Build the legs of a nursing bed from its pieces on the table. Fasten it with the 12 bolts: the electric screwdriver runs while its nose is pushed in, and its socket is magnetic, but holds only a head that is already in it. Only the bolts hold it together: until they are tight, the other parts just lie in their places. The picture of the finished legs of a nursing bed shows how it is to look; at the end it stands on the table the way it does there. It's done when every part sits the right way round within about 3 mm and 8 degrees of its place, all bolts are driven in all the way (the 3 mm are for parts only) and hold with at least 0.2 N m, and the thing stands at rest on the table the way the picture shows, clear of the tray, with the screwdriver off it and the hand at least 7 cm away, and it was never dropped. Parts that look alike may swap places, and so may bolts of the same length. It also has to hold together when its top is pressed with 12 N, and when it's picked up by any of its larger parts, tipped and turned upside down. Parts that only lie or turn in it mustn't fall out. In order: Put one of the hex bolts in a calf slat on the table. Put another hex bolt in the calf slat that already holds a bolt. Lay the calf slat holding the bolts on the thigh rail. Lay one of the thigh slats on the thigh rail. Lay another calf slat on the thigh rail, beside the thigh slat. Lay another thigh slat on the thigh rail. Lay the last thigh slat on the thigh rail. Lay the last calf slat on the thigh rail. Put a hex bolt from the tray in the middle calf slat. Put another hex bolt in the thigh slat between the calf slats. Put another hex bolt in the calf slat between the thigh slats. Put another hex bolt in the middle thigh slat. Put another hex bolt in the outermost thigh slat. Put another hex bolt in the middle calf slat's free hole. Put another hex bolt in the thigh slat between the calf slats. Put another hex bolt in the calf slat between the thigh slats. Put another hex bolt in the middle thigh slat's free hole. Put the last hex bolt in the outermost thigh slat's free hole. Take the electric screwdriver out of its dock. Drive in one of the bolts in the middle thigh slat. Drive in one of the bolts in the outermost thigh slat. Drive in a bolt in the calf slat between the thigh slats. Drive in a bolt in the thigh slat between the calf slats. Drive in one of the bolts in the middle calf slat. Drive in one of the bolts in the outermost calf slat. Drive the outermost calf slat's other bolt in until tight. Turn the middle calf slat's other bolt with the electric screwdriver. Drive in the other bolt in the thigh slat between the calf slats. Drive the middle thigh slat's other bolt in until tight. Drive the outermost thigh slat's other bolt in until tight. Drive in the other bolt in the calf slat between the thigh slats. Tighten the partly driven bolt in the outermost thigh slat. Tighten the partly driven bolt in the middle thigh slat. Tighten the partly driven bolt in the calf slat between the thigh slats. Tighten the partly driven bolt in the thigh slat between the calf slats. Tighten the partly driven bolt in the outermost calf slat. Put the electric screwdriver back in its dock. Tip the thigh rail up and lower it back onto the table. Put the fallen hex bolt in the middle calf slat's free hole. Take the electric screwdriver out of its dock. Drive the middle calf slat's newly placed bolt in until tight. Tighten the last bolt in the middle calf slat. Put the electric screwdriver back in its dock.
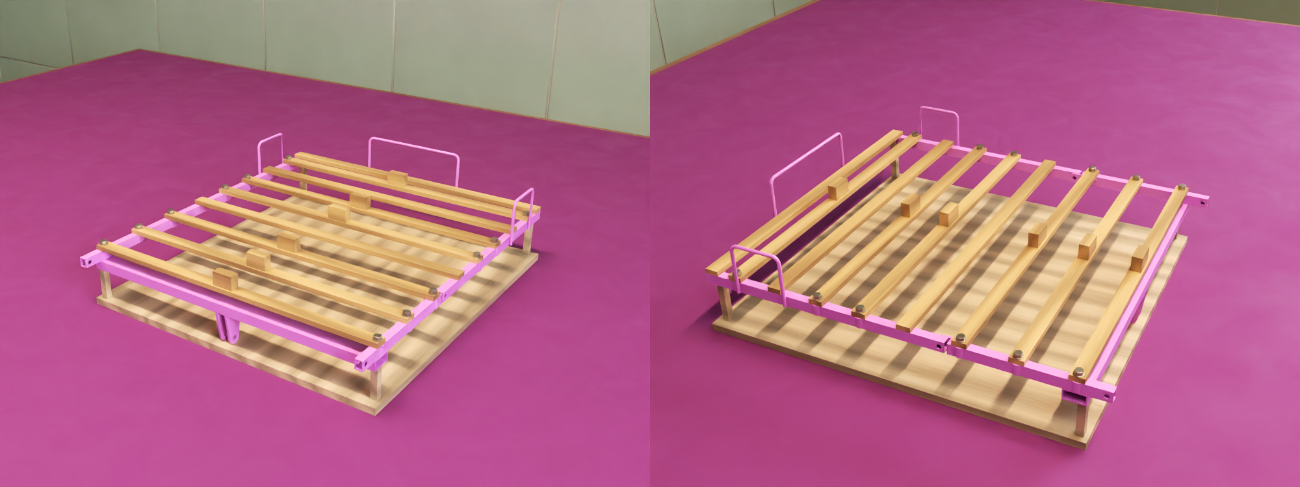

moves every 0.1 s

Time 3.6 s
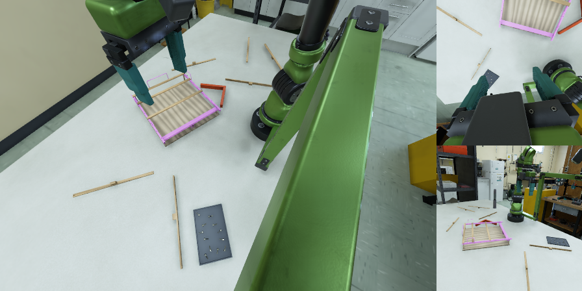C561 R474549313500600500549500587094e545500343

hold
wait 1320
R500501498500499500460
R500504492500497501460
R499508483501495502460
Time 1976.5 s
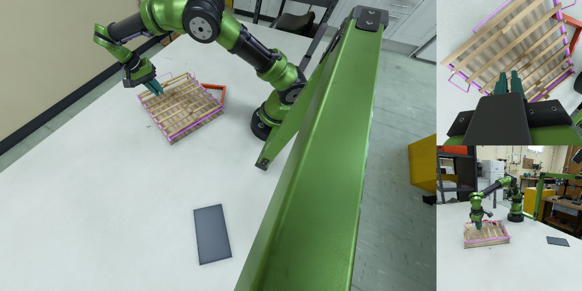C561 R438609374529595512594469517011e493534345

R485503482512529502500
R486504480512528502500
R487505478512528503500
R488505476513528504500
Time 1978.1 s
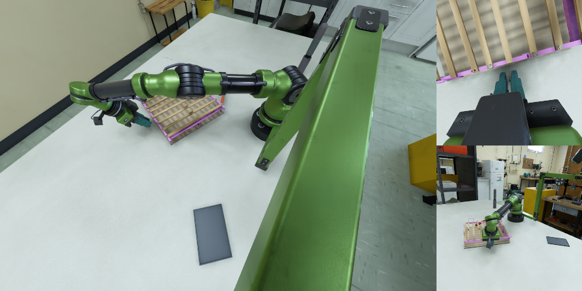C561 R426625347535591523555500416011e483562331

hold
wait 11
R500502500
R499503500
R499505500
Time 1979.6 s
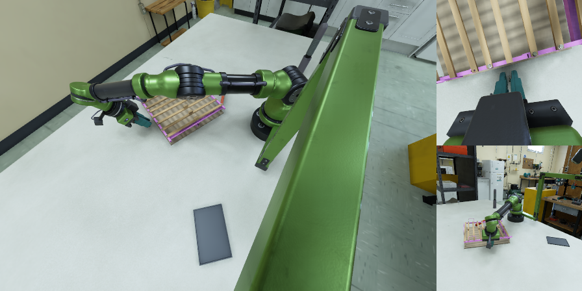C561 R426626347535591523555500416011e483563331

R499507501
R500507501500499500500
R500506501
R500504500
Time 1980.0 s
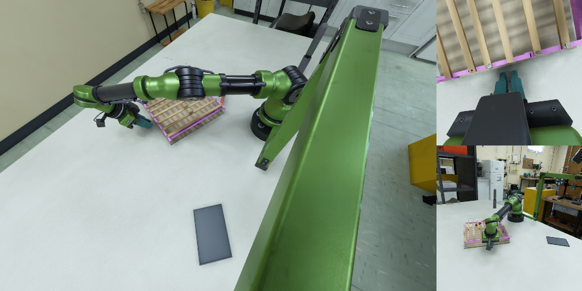C561 R426628347535591523556500417011e483564331

R500503501
R500502501
R500502500
hold
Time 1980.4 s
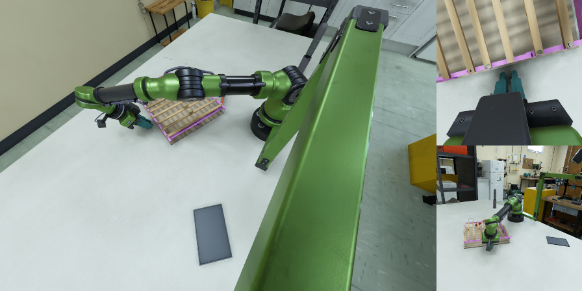C561 R426629347535591523556500417011e482564331

hold
R500500500500500500497
hold
hold
hold
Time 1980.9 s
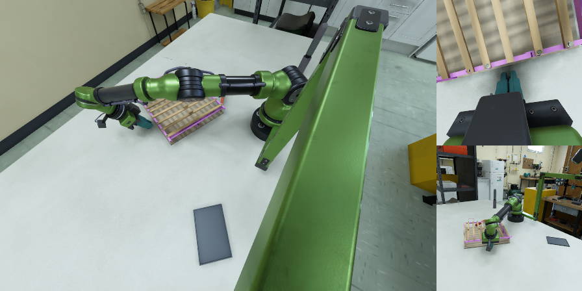C561 R426630347535591523556500417007e482564331

R500500500500500500497
hold
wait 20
R500499500
R500495499500499500500
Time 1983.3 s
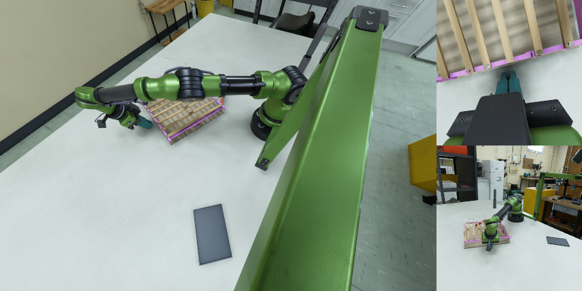C561 R426629347535591523556500417006e482564331

R500491496500496500500
R502488490500490500500
R503487483500483500500
R504488476500476500500
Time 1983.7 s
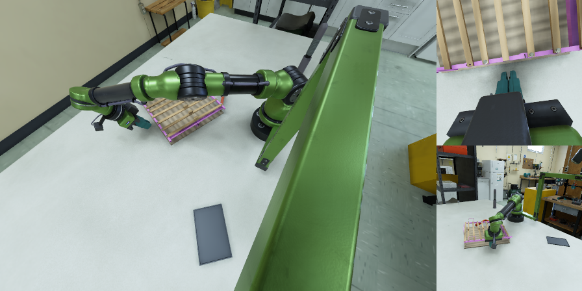C561 R426625343531591528567500426006e485559326

R505491472501471500500
R505492469501469500500e521472475
R506493467500468499500e520469486
R506494468500469500500e518469494
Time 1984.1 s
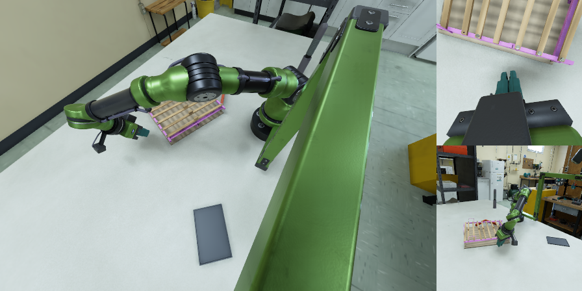C561 R429621331516591539592500462006e493546316

R507496469500471500500e516471499
R508497469500471500500e515474503
R509497468500469500500e514475506
R510497467500468500500e513477508
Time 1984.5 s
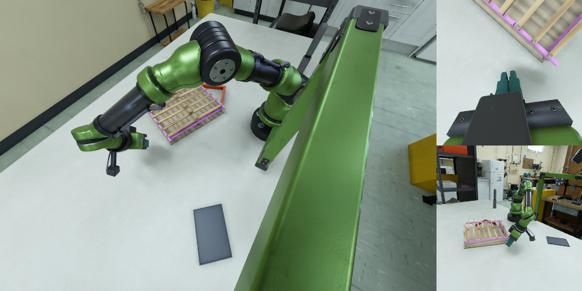C561 R431620319500590543600500500006e500535316

R511498467500469500500e511480511
R512499470500470500500e508483513
R512499471500471500500e508485511
R514499471500470499500e508486510
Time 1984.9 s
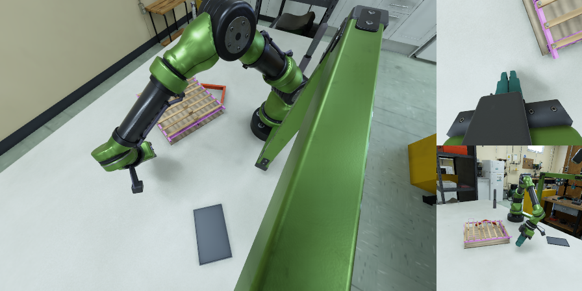C561 R436619306480590538589500545006e504527321

R516500470500469499500
R517500470500468500500e510487506
R518499470499468500500
R519499471499469500500
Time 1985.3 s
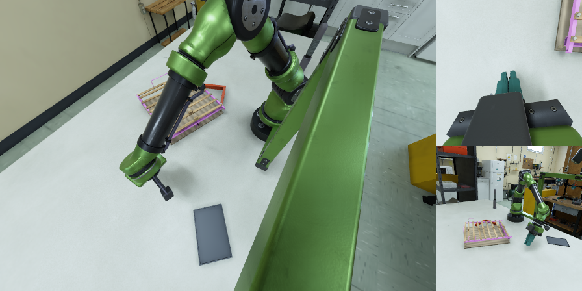C561 R444619291464590523555500584006e508522324

R520500471500469500500
R519500471500470500500
R518499473500470500500
R520500474500470500500
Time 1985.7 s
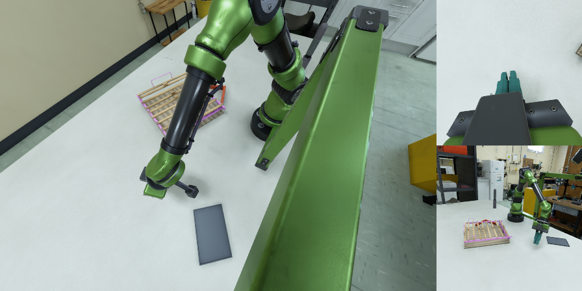C561 R452619279457590505513500599006e512518325

R522501474500469499500
R524502474500468499500
R525502475500469500500
R525502477500470500500
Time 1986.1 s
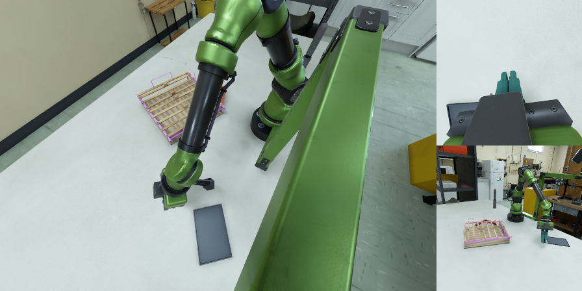C561 R461619269459591488472500596006e514516327

R525503479500470500500
R526504479500470500500
R529505479500469500500
R530505480500469500500
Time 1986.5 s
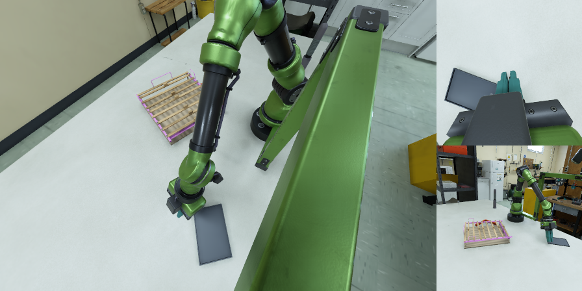C561 R473621259469590470429499570006e512516330

R529506481500469500500
R526508483500472500500
R522509486500476499500
R515508491500483499500
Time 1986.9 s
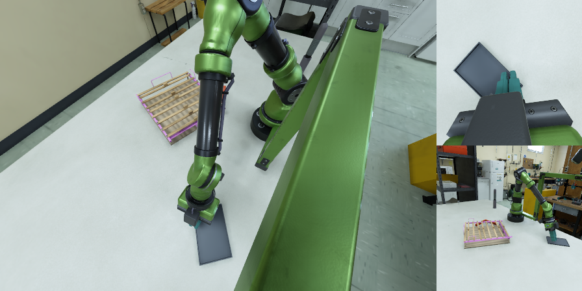C561 R485624252484591461407499536006e505521332

R508506496499491500500
R504505499500496500500
R502504500
R501504500500500500500
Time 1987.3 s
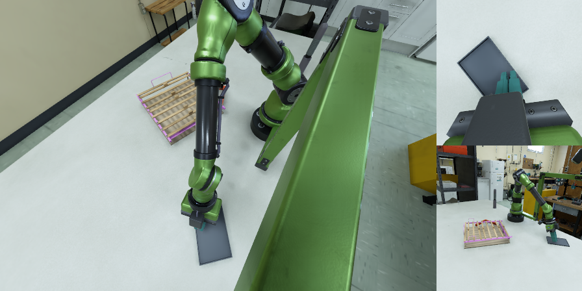C561 R487626251488591460404500527006e503523332

R500505500
R500505500
R500504500
R500503500
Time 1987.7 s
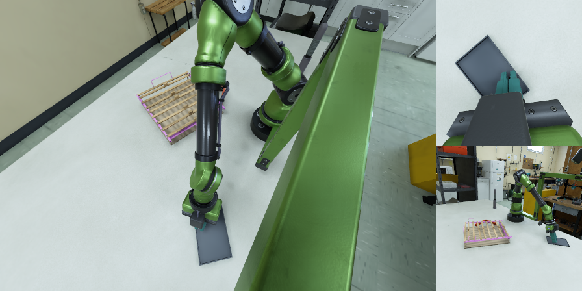C561 R487628251488591460404499528006e503524331

R500502501500500500505
hold
hold
hold
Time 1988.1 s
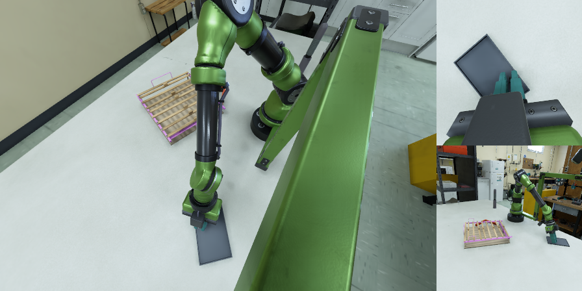C561 R487629251488591459404499528011e503524331

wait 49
R500499500
R500497500498500501500
R500494500495500502500
R500494500491500503500
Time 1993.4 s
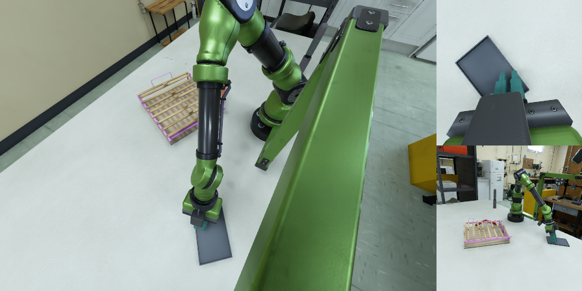C561 R487627251486589457404499528011e505522331

R501497501490500503500
R502499502491500502500
R501496501492500501500
R499493499491500502500e519493488
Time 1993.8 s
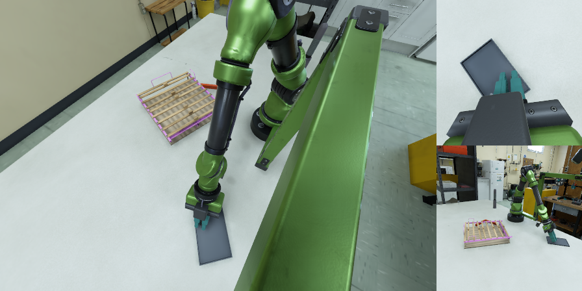C561 R488627251484583446404499527011e518515322

R499495500490501503500e507498495
R499496500488501504500
R500497501487500504500e496503499
R500497502486500504500
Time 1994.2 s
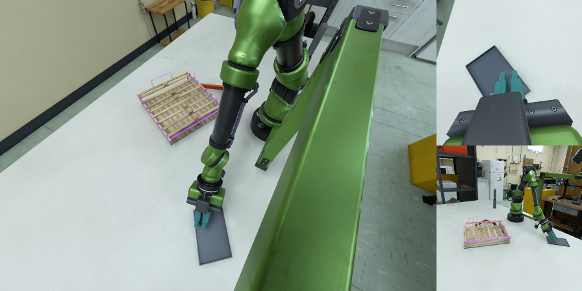C561 R488624251480571432404500528011e520515320

R499496503487501503500e485506507
R499496502489501503500e484507509
R500497501493500502500
R501499500
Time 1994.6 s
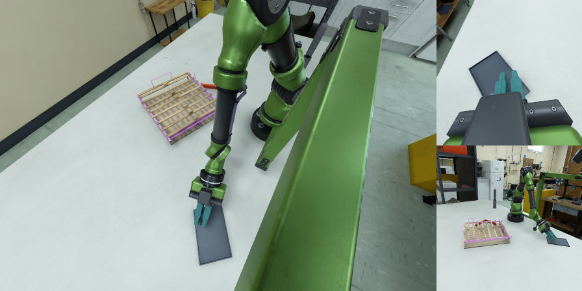C561 R488623252477559422404501528011e514517323

R500500500499500500500
hold
hold
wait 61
R500502499
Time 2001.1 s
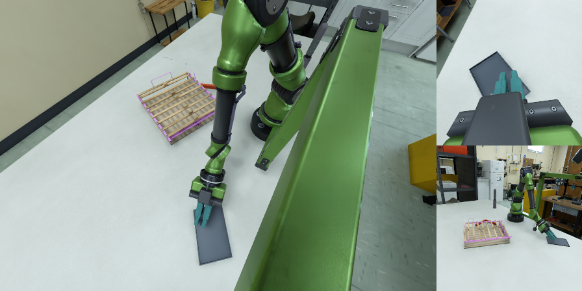C561 R488623252477558421404501528011e514517323

R500504499e494504502
R499506500500500501500
R498506501e491506502
R499506500
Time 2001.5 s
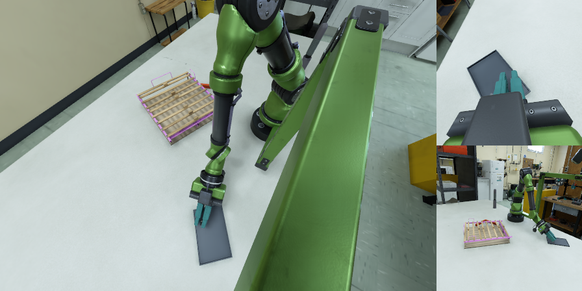C561 R487625252477557421404500528011e511519323

R499505500
R500504500
R500504501
hold
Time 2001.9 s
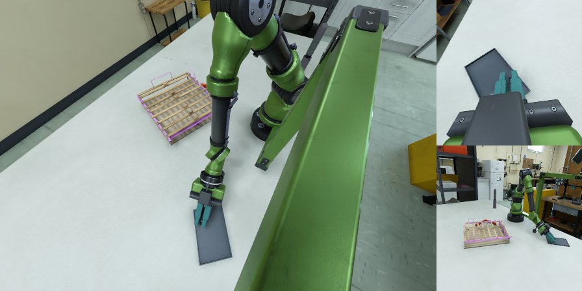C561 R487627252477557421404500528011e509521323

R500502500
R500501499500500500497
hold
hold
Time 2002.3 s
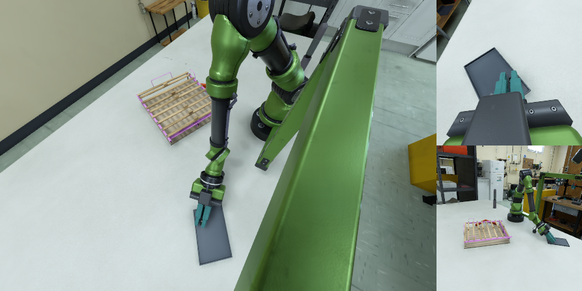C561 R487627252477557421404500528010e509521323

R500500500500500500497
hold
hold
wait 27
R500497501
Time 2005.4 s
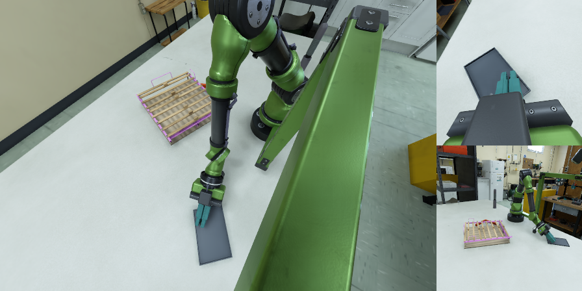C561 R487627252477557421404500528006e509521323

R499492501501500500500
R491487504503501501500
R478484509507502503500
R467485514510503505500
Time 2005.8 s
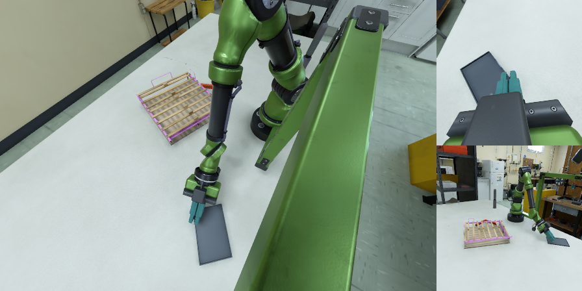C561 R481622255474562426405495530006e513517326

R461488518513503506500
R458490522515503505500
R455492526516504505500
R454493530517504505500
